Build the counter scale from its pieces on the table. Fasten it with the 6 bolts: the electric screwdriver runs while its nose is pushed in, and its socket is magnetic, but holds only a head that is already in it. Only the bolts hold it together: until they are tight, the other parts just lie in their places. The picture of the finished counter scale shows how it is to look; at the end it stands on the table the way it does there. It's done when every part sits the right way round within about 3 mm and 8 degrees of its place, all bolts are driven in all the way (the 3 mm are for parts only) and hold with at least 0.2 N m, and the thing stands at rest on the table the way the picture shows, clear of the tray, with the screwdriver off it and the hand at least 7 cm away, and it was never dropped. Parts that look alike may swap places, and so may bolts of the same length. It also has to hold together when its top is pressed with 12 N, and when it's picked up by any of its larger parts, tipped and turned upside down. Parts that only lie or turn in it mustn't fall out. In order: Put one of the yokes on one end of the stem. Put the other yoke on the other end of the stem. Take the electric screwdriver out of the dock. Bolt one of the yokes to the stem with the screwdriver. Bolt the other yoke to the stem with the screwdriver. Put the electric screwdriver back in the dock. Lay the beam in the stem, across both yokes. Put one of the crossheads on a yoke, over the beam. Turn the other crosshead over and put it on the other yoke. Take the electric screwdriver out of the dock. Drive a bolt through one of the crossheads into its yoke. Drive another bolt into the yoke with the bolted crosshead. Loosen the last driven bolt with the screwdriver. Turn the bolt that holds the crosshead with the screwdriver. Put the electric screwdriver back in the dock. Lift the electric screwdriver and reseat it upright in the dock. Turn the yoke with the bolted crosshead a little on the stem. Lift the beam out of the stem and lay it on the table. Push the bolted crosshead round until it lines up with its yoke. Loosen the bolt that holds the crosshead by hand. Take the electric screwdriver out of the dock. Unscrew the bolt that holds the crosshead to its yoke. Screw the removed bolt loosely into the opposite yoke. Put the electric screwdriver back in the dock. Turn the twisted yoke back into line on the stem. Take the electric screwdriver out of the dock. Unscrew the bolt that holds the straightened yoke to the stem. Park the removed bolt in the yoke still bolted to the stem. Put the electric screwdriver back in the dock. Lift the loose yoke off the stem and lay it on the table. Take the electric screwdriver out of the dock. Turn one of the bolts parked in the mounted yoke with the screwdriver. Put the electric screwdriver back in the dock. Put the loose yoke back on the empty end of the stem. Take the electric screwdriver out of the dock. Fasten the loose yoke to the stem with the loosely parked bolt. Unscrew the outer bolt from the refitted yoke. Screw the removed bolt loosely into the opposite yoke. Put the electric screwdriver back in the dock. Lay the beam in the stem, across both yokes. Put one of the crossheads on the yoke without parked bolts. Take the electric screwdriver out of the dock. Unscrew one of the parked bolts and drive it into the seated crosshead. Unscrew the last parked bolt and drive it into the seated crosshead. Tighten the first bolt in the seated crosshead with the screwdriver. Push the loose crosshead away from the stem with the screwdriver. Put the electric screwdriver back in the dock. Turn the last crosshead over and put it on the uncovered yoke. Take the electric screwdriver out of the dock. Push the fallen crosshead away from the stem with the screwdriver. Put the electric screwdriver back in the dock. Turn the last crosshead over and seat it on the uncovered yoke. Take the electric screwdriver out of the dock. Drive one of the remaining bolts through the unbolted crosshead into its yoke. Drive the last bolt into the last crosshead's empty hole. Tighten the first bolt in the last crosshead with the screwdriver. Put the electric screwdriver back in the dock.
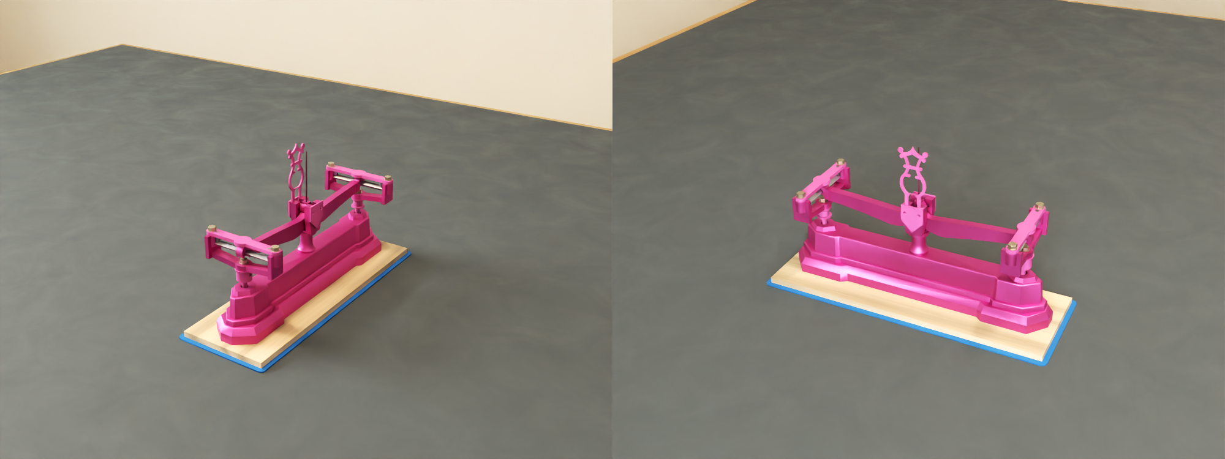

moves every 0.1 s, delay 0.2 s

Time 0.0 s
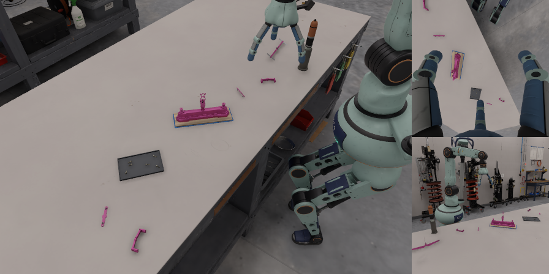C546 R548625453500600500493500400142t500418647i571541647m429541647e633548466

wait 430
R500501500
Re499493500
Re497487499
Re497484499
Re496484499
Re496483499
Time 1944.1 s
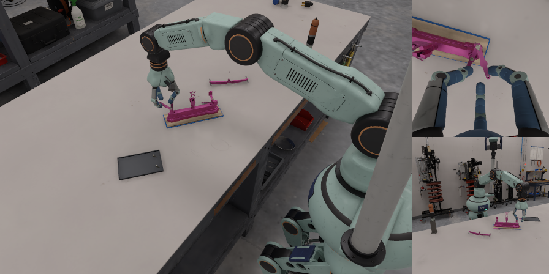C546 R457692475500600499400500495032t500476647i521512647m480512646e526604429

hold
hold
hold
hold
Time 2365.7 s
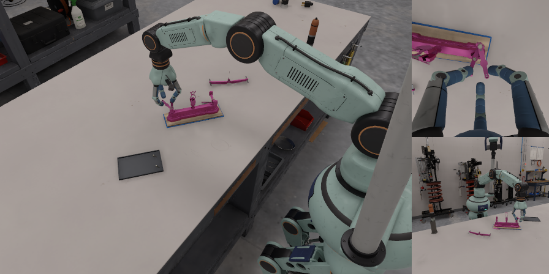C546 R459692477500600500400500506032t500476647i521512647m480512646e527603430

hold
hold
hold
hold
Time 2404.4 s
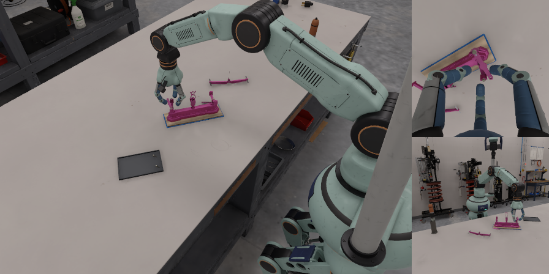C546 R465692477500600500425500566040t500473646i524514647m476514646e530596430

hold
hold
hold
hold
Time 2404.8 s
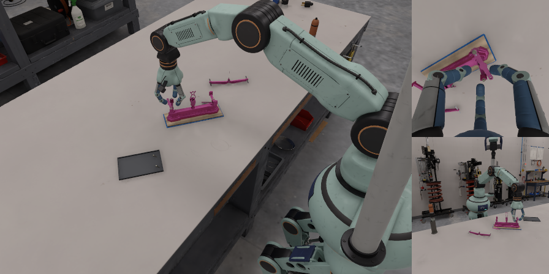C546 R465692477500600500425500566040t500473646i524514647m476514646e530596430

hold
hold
hold
hold
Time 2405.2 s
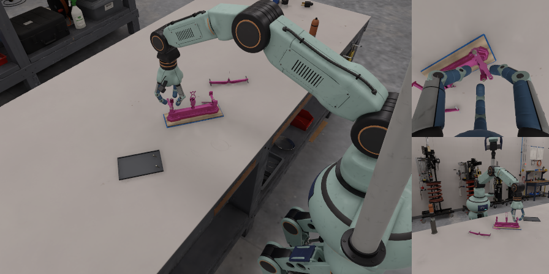C546 R465692477500600500425500566040t500473646i524514647m476514646e530596430

hold
hold
hold
hold
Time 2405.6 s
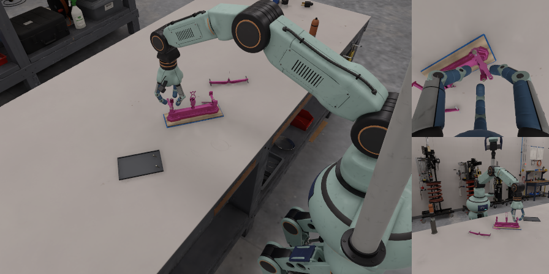C546 R465692477500600500425500566040t500473646i524514647m476514646e530596430

hold
hold
hold
hold
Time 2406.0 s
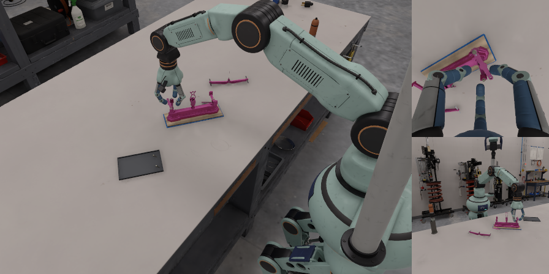C546 R465692477500600500425500566040t500473646i524514647m476514646e530596430

hold
hold
hold
hold
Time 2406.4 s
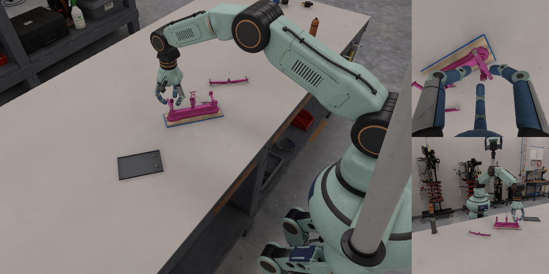C546 R465692477500600500425500566040t500473646i524514647m476514646e530596430

hold
hold
hold
hold
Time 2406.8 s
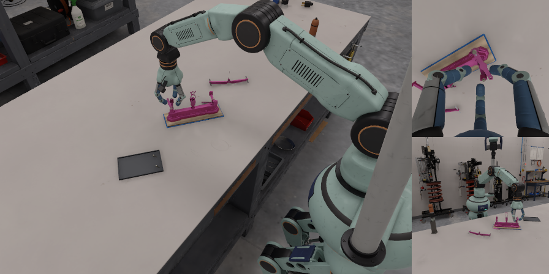C546 R465692477500600500425500566040t500473646i524514647m476514646e530596430

hold
hold
hold
hold
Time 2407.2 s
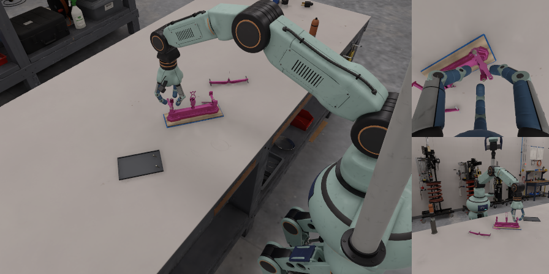C546 R465692477500600500425500566040t500473646i524514647m476514646e530596430

hold
hold
hold
hold
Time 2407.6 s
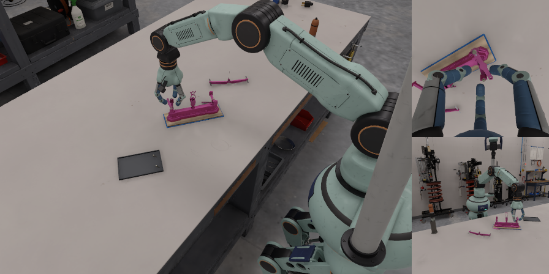C546 R465692477500600500425500566040t500473646i524514647m476514646e530596430

R500500500500501500500
R501499500500502500500
R501499500500502500500
R501500500500502500500
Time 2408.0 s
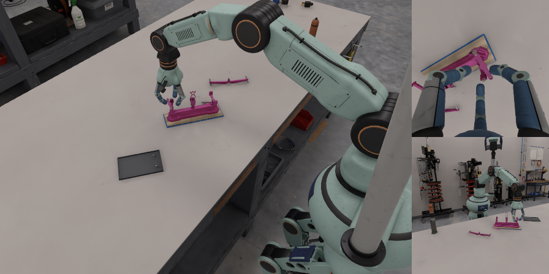C546 R465692477500600500425500567040t500473646i524514647m476514646e530596430

R501500500500503500500
hold
R501500501500501500500
hold
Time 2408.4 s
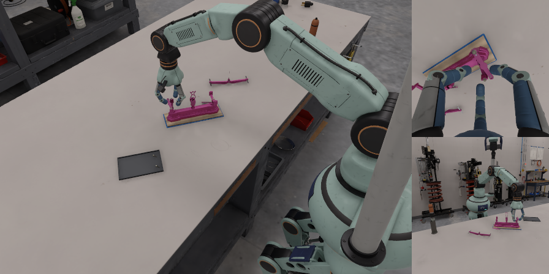C546 R466692477500600500428500569040t500473646i524514647m476514646e530595430

R500500500
Ri499500499
hold
hold
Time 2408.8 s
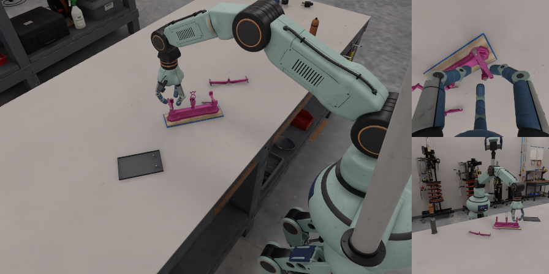C546 R466692477501600500428500570040t500473646i525514647m476514646e531595430

hold
hold
Ri500499500
hold
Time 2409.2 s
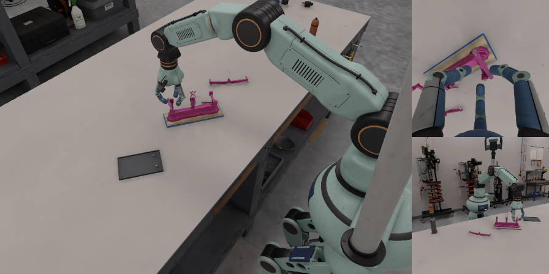C546 R466692477501600500428500570040t500473646i524514646m476514646e530595430

hold
hold
hold
hold
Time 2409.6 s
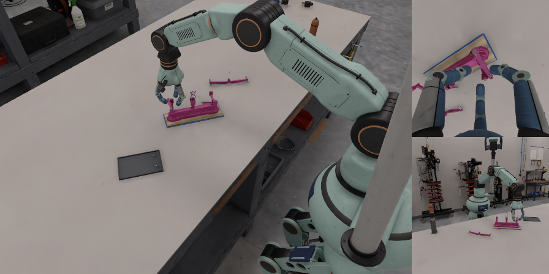C546 R466692477501600500428500570040t500473646i525514646m476514646e531595430

hold
hold
hold
hold
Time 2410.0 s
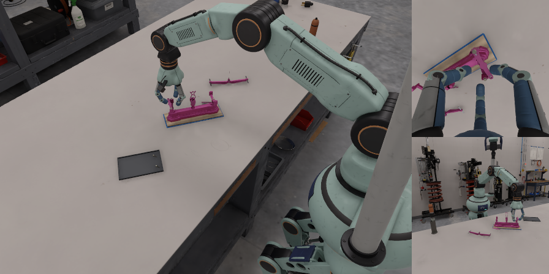C546 R466692477501600500428500570040t500473646i525514646m476514646e531595430

hold
hold
hold
hold
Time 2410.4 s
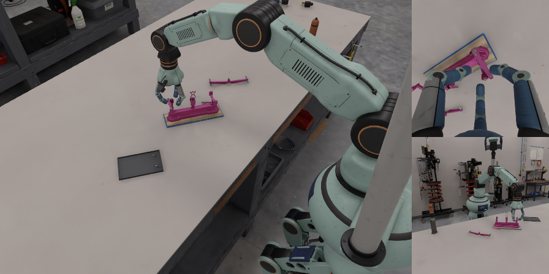C546 R466692477501600500428500570040t500473646i525514646m476514646e531595430

hold
hold
hold
hold
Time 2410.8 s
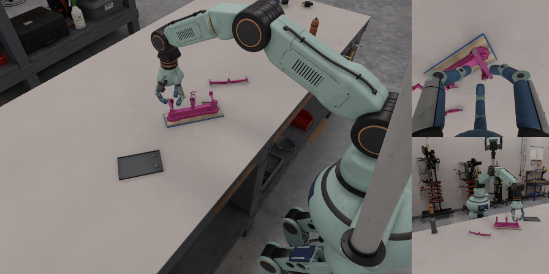C546 R466692477501600500428500570040t500473646i525514646m476514646e531595430

hold
hold
hold
hold
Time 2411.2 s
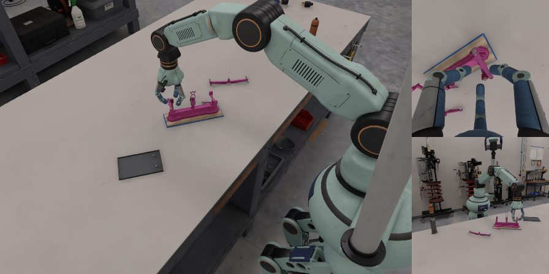C546 R466692477501600500428500570040t500473646i525514646m476514646e531595430

hold
hold
R501500500500501500500
hold
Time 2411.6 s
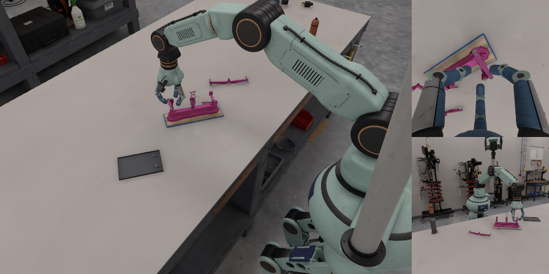C546 R466692477500600500428500570040t500473646i525514646m476514646e531595430

R501500500500501500500
R501500500500502500500i499500500
R501500500500502500500
R501500500500502500500
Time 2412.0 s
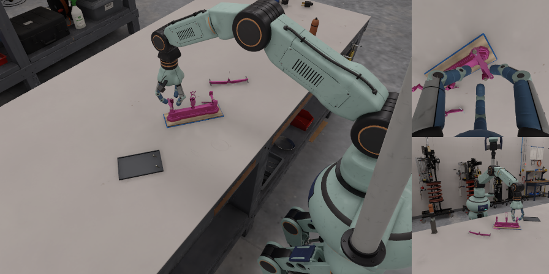C546 R466692477501600500430500571040t500473646i525514647m476514646e531595430

hold
R500501500
hold
hold
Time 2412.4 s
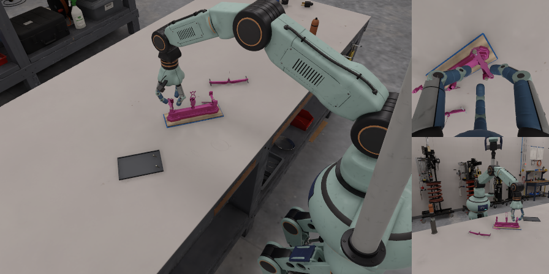C546 R466692477500600500431500573040t500473646i525514647m476514646e531594430

Ri498499499
hold
hold
Ri498499500
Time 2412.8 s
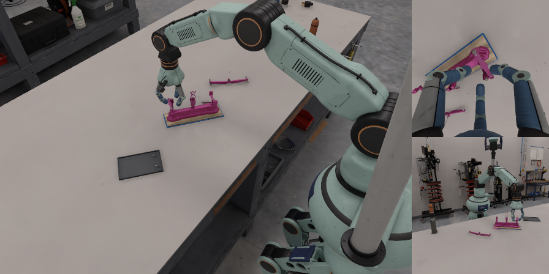C546 R466692477500600500431500573040t500473646i525514647m476514646e531595430

hold
hold
hold
hold
